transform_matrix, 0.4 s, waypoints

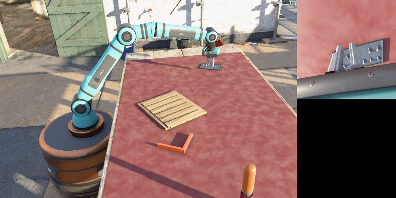R 992 123 57, 7 11 -99, -89 46 -1, 15. Base. Camera 611 -1668 832, -4 87 -49, 100 0 -8
matrix: -0.458 -0.886 0.067 0.992 -0.879 0.463 0.110 0.123 -0.129 -0.009 -0.992 0.057; gripper: 0.015
base: 0.000 0.000 0.000

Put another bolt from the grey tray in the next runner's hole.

matrix: -0.471 -0.877 0.101 1.036 -0.860 0.481 0.170 0.180 -0.197 -0.007 -0.980 0.043
